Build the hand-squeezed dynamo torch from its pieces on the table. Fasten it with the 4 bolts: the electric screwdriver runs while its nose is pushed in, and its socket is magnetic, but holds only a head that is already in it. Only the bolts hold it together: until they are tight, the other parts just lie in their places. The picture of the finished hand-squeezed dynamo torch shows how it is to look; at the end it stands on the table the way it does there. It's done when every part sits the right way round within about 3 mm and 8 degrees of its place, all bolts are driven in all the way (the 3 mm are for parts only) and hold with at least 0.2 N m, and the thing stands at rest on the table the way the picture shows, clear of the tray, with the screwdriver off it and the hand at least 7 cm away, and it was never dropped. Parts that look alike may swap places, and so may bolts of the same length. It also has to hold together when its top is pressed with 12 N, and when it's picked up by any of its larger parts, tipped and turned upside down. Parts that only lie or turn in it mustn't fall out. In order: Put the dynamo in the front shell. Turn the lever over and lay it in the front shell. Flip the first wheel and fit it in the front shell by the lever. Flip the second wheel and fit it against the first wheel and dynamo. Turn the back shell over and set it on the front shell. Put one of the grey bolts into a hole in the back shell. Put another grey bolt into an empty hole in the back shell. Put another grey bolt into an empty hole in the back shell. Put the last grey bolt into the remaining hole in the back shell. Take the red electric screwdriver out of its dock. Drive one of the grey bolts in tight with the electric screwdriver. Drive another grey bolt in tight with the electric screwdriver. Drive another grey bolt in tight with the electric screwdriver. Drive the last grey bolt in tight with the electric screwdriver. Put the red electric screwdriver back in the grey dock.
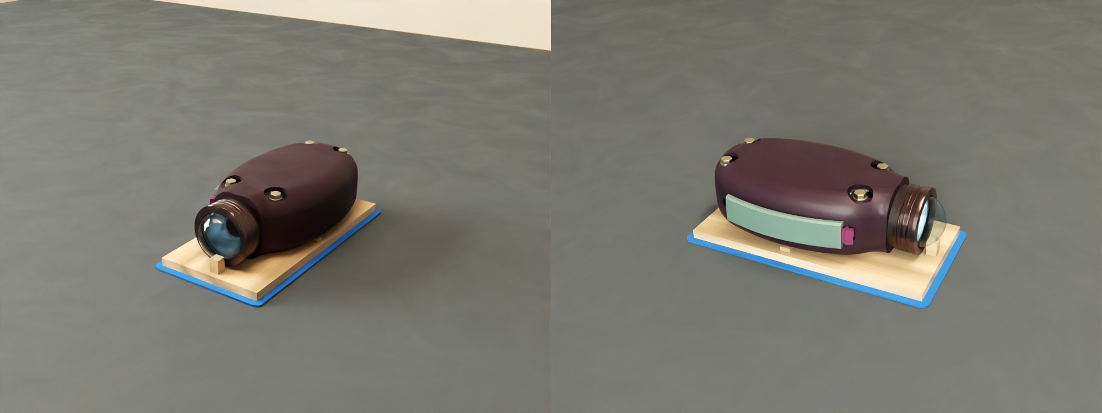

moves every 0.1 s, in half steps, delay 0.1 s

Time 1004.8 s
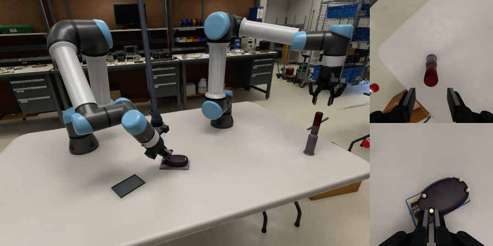C525 R473627438529583548585500448006 L647577460501600500407501538048

R500504500
hold
R500504500
R500504500
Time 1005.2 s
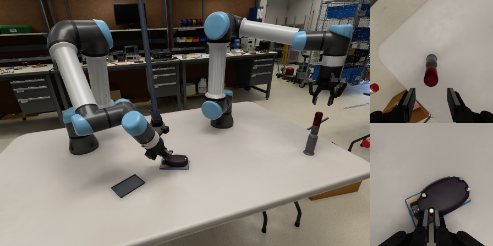C525 R473627438529583548585500448006 L647577460501600500407501538048

R500506500
R500506500
R500508500
R500508500
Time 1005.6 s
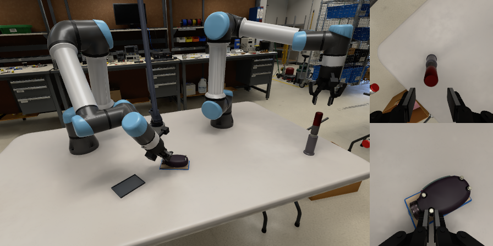C525 R473629438529583548585500448006 L647577460501600500407501538048

R500508500
R500506500
hold
hold
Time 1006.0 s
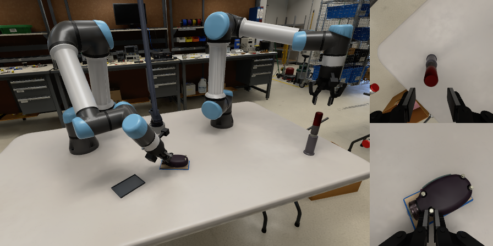C525 R473630438529583548585500448006 L647577460501600500407501538048

hold
hold
hold
hold
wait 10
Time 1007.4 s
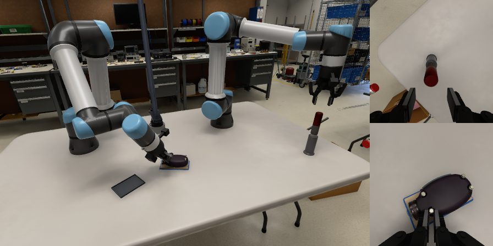C525 R473630438529583547585500448006 L647577460501600500407501538048

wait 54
R500500500500500500514 L500502500
R500500500500500500506 L500508500
L500520500
L501532498
